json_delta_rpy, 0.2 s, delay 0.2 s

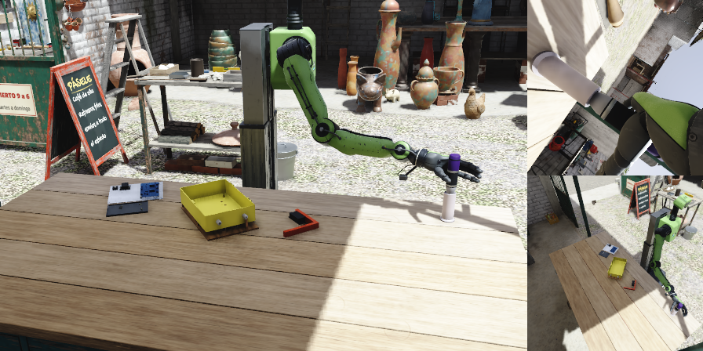R 679 -537 925, 54 -83 -12, 82 55 -12, 96, tips 15 -12 123, 21 106 124, 4 106 125, -13 106 122. Base. Camera 426 -2243 1590, -21 91 -37, 98 22 -3

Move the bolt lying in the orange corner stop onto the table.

{"arm": {"position": {"x": -16.7, "y": 24.5, "z": 9.9}, "rotation": {"roll": 0.0, "pitch": 0.1, "yaw": 2.0}}}
